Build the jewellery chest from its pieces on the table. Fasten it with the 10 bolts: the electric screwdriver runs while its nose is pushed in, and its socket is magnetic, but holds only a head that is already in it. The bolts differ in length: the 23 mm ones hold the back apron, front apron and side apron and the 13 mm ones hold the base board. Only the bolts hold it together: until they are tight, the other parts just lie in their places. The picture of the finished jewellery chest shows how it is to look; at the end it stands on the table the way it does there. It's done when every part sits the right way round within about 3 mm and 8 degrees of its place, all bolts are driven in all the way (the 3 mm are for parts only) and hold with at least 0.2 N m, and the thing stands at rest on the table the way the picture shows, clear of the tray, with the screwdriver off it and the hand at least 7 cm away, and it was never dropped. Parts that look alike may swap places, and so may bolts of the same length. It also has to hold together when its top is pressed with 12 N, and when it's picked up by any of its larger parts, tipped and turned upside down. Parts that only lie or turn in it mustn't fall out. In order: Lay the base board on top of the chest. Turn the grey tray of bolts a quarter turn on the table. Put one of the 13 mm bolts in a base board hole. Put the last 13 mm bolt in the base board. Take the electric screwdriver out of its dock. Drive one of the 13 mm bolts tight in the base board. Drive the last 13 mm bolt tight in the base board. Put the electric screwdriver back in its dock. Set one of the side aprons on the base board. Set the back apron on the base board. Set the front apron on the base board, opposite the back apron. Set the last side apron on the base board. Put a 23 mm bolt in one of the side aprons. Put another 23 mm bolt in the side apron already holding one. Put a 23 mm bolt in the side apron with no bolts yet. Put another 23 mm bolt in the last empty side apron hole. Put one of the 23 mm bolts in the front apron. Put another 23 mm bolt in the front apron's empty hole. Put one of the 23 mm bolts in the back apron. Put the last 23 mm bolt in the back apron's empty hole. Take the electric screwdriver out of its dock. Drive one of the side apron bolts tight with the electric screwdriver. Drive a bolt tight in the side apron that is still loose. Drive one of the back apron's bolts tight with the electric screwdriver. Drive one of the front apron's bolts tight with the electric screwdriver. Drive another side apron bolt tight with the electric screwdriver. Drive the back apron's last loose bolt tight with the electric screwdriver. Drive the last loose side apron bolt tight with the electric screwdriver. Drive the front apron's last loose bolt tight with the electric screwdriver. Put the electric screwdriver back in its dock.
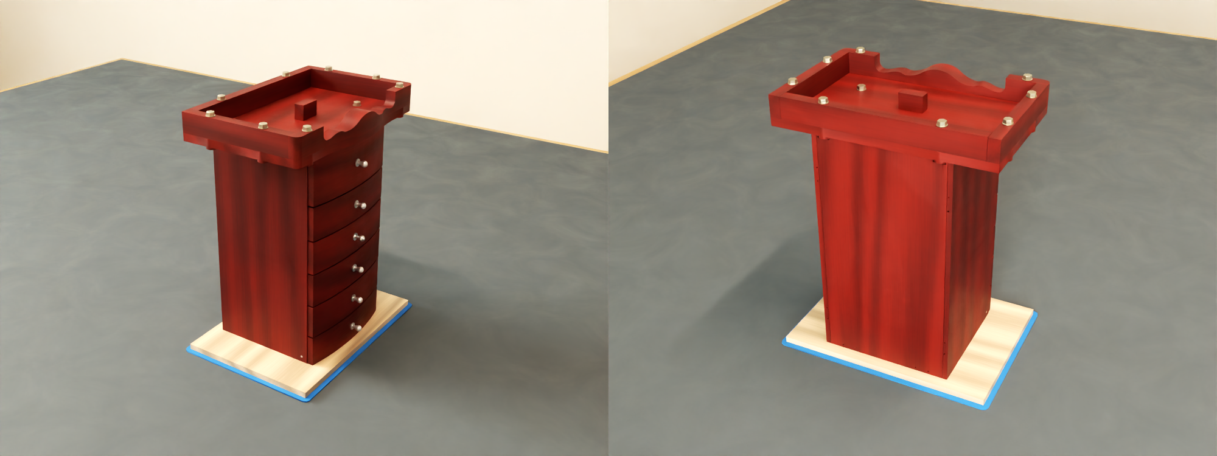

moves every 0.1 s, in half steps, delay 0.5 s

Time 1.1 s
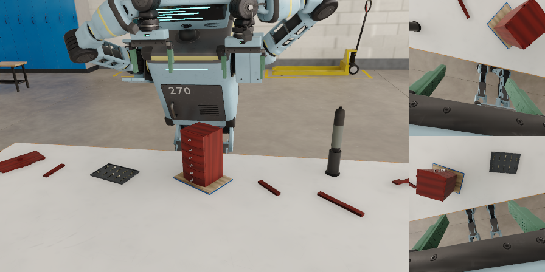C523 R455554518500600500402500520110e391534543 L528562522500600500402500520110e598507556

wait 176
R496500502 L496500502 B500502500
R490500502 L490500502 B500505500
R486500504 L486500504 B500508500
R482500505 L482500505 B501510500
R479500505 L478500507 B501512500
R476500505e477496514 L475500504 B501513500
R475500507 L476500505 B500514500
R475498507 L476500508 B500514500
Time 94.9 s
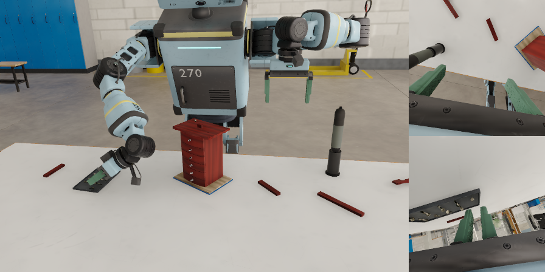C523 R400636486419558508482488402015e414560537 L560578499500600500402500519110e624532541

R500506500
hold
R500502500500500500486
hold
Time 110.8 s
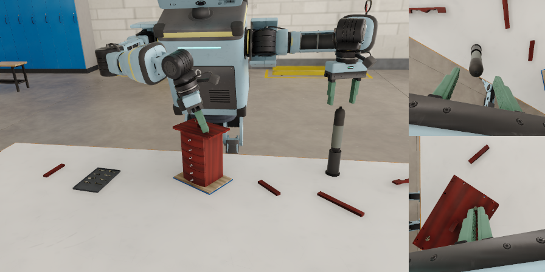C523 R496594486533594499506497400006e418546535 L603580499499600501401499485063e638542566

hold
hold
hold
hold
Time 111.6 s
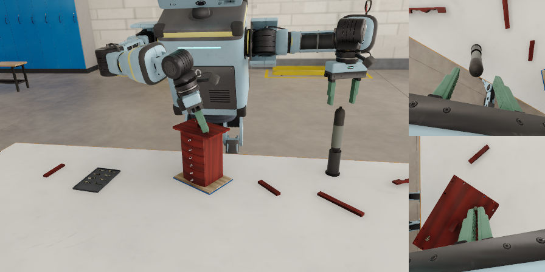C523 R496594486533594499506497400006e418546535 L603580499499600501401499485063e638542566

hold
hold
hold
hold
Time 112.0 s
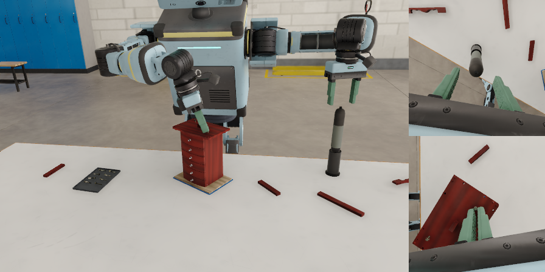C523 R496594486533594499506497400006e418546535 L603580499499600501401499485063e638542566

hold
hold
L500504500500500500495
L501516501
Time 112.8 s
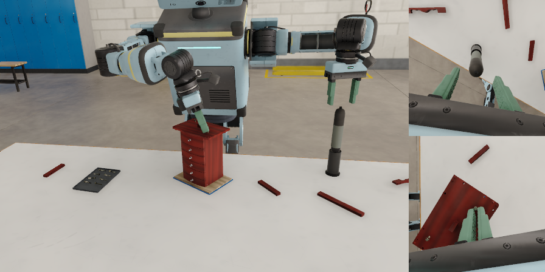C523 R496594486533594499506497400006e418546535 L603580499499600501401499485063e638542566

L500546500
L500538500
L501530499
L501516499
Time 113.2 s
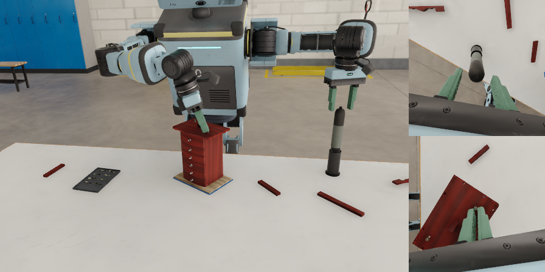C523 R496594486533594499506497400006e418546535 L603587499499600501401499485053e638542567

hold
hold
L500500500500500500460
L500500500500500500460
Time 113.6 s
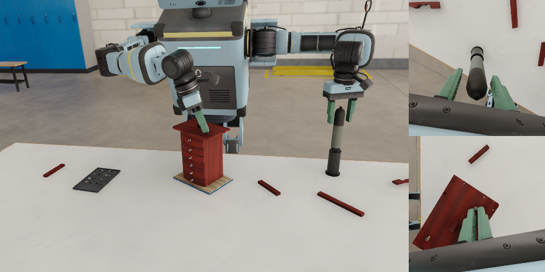C523 R496594486533594499506497400006e418546535 L603597499500600501401500485053e638543567

L500500500500500500460
L500500500500500500468
L501500501
hold
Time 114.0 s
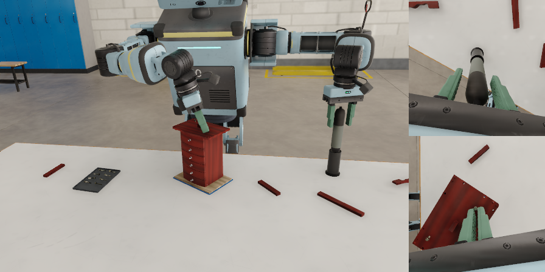C523 R496594486533594499506497400006e418546535 L603599499500600501401500485053e638544567

hold
hold
hold
hold
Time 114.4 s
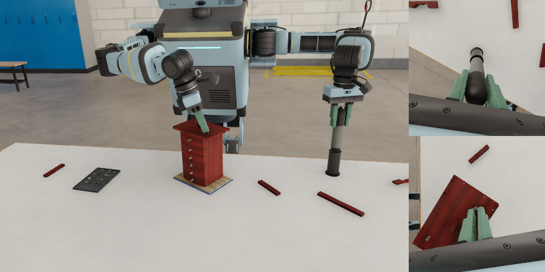C523 R496594486533594499506497400006e418546535 L603599499500600501401500485032e638544567

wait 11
R501502501
R501504501500500500514
R501502501500500500509
hold
R500492500 L501490501
R497478500e497482500 L502472504
R496466499 L500448503
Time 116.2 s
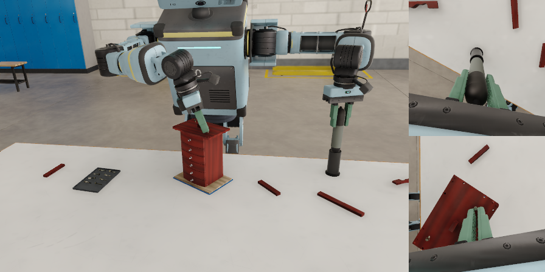C523 R496594486533594499505497400006e418546535 L603599499499600501401499485032e639544567

R494464500 L499428501
R486468501500498500500 L499420501
R472474504499496501505 L501422501
R451484510497490503500 L494430500
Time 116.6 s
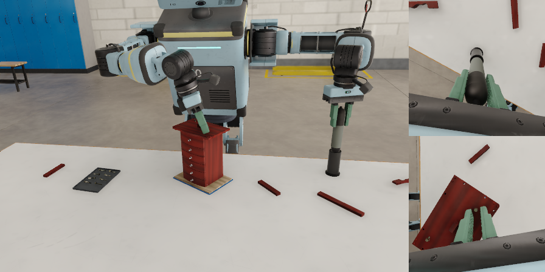C523 R496594486533594499506497400015e418546535 L603598499500600501401500485032e639544567

R428496514493482505500 L481442497
R413508516492476506500 L459450492e488478468
R406516518493474507500 L433452488
R405522516495474509500 L413454486499500501500e473468446
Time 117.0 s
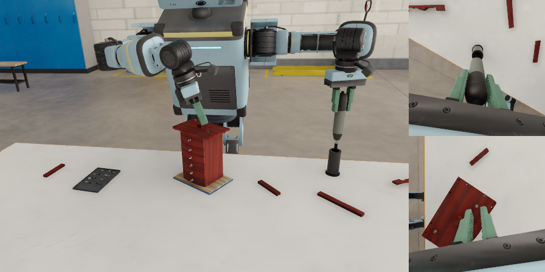C523 R495586486533594499506497400015e417541535 L604585500500600501401500485032e638542567

R405532516495474509503e438518530 L406456488
R407530513492474509500 L402456490e462464441
R405536516495474509505 L401466494
R406528515493474507500 L399464493497500503500e455458446
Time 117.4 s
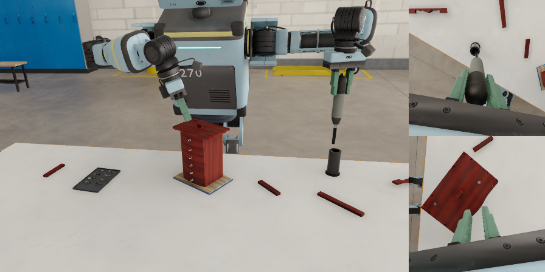C523 R480585488530595499519493402020e405540539 L599571499500600501401500485032e637539562

R409542520496474510500e447522535 L400472491
R409534518495474509500 L402466487e442462445
R406536520498472509504 L403472488
R406530518495472509500 L400468485497500503500
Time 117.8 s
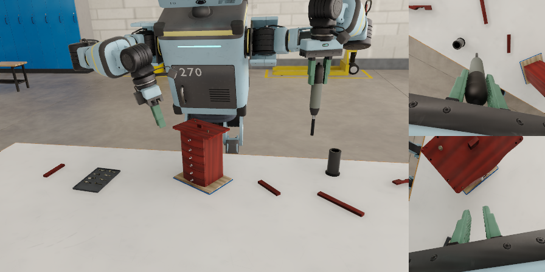C523 R459592492524597500538490408023e391543546 L579562496500600501401500485032e629533548

R408552522498474509500 L400482488499500501500e428472454
R409548515496474507500 L400472488
R409552515498474509504 L405470489
R414550512498472509500e479506535 L403468491
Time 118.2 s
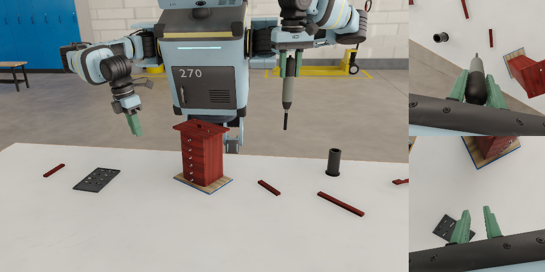C523 R439600496518598500557490418025e379546555 L557556494499600501401499485032e618525535

R417554511498472509500 L400474491500500503500
R417550509498474509500 L400474491
R414556514500474508503 L406482491499500501500
R423550514499474507500 L422488491
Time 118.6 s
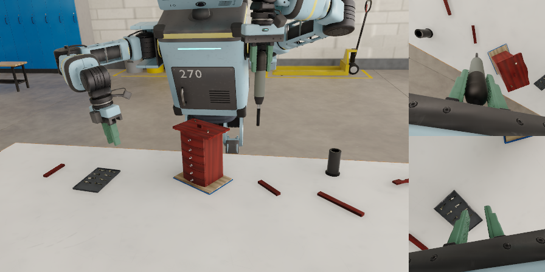C523 R418609500512599500573491433029e369550565 L535550491498600500401498485032e601517525

R433546515499476507500 L446502494
R451538510497482506500 L470518497
R468526506499490504500 L490528499
R483516504 L499522501
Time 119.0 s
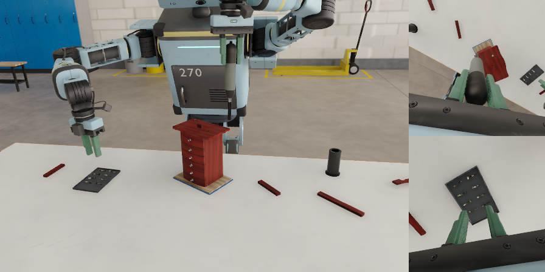C523 R399621502506600500586495449033e365552572 L513544489497600500401497485032e582511518

R494506500 L501508501e504498501
hold
hold
hold
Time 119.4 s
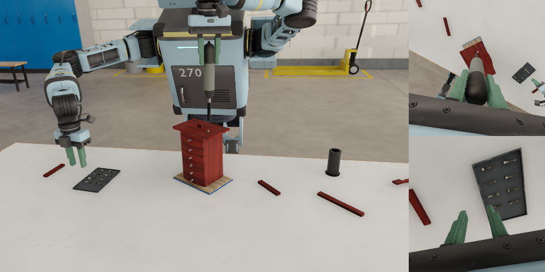C523 R384631505501600500594499465036e363556576 L500544487497600499401496485032e571510516

hold
hold
hold
hold
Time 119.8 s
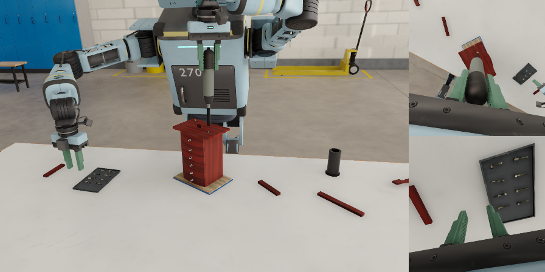C523 R382633505500600500594500467036e363556577 L500547487496600498401496485032e571511515

L500498500
L499502499
L497508497
L497510497
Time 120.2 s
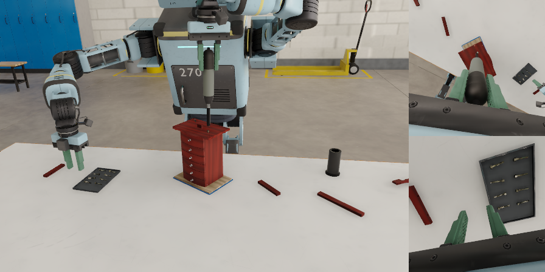C523 R382633505500600500594500467036e363556577 L500548487496600499401496485032e571511515

L500506500
L500502503
hold
L500498500
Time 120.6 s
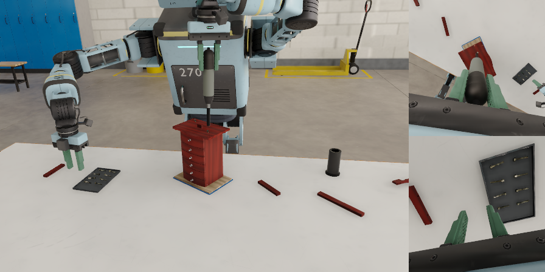C523 R382633505500600500594500467036e363556577 L500548487496600498401496485032e571511515

hold
hold
hold
hold
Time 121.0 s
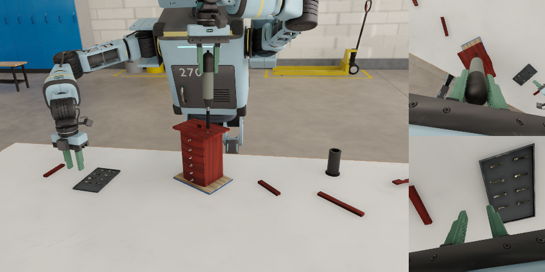C523 R382633505500600500594500467036e363556577 L499550487496600498401496485032e571512515

hold
L500500500
L501506501
L501510501
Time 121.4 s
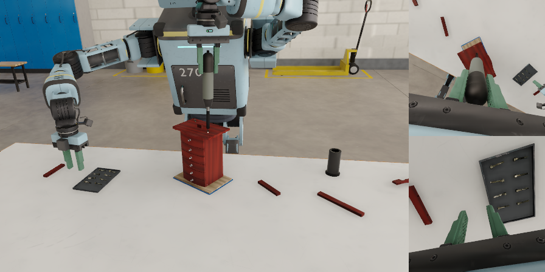C523 R382633505500600500594500467036e363556577 L499550487496600499401496485032e571512515

L500512500
L500512500
L500514500
hold
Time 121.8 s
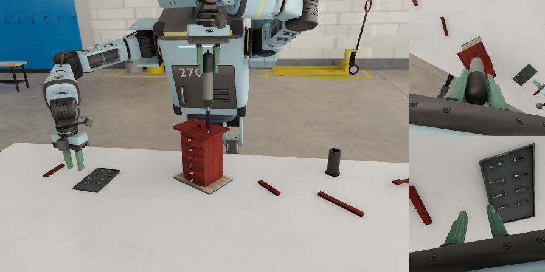C523 R382633505500600500594500467036e363556577 L499550487496600499401496485032e571512515

L500510500
L500512500
hold
L500512500
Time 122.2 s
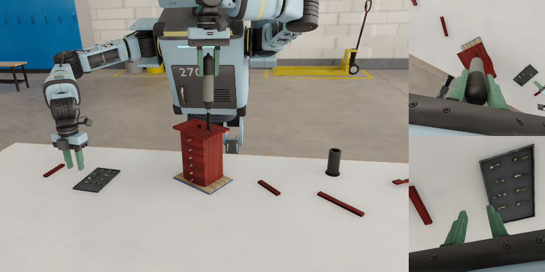C523 R382633505500600500594500467036e363556577 L499552487496600498401496485032e572513515

hold
L500512500
L500512500
hold
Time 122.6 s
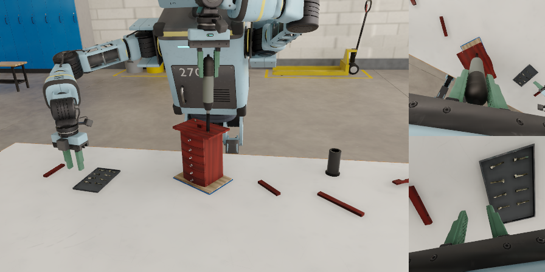C523 R382633505500600500594500467036e363556577 L499553487496600498401496485032e572514514

hold
hold
L500512500
hold
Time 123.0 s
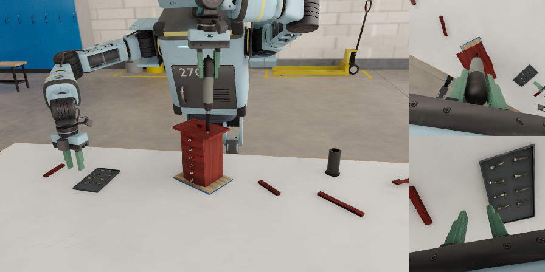C523 R382633505500600500594500467036e363556577 L499553487496600498401496485032e572514514

hold
hold
L499512499
hold
